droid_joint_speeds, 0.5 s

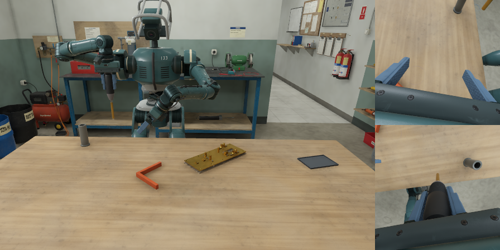R joints 115 48 -92 111 -69 99 -118, 398 -187 1075, 2 0 -100, 5 -100 0, 37. L joints 71 19 -65 67 101 -79 119, 542 -2 927, -14 -63 -76, -98 21 0, 110. Torso joints 359. Base. Camera 1601 182 1347, -93 1 -37, 1 100 0

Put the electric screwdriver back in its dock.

[0.00, 0.00, 0.00, 0.00, 0.00, 0.00, 0.00, 0.75, 0.00, 0.00, 0.00, 0.00, 0.00, 0.00, 0.00, 0.00, 0.000, -0.001, -0.031, 0.000]
